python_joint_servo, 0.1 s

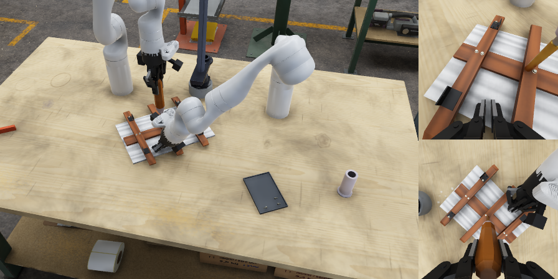R joints 74 8 29 116 -5 56 41, 270 -85 219, 0 1 -100, 99 -12 0, 30. L joints 0 63 -51 101 16 31 75, 369 -56 33, -31 -48 -82, -87 50 4, 8. Camera 1254 307 1014, -69 -15 -71, -21 98 0
right.servo_j([1.300, 0.145, 0.510, 2.031, -0.092, 0.980, 0.713])
right.gripper.move(0.030)
left.servo_j([0.003, 1.099, -0.886, 1.760, 0.285, 0.545, 1.305])
left.gripper.move(0.008)

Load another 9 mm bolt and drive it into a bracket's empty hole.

right.servo_j([1.298, 0.151, 0.510, 2.038, -0.095, 0.971, 0.717])
right.gripper.move(0.000)
left.servo_j([0.005, 1.102, -0.877, 1.759, 0.288, 0.546, 1.303])
left.gripper.move(0.009)
